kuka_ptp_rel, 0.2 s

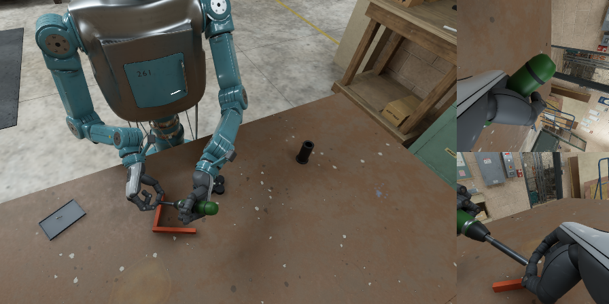R joints 11 12 -27 120 -25 -61 101, 541 -133 95, 65 49 -59, 65 -75 9, 0, tips 18 40 106, 19 52 107, 7 45 63. L joints 48 1 -38 75 54 -26 120, 650 -105 224, 32 -85 41, -63 13 76, 0, tips 35 -64 103, 20 -38 67, 5 -38 66. Torso joints 255. Base. Camera 893 -102 744, -54 28 -79, 43 90 3

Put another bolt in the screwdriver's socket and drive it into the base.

R: PTP_REL {A1 3.77, A2 -0.18, A3 -2.64, A4 0.31, A5 0.42, A6 -9.79, A7 0.75}
L: PTP_REL {A1 -0.04, A2 0.02, A3 0.00, A4 0.06, A5 -0.02, A6 0.00, A7 0.01}
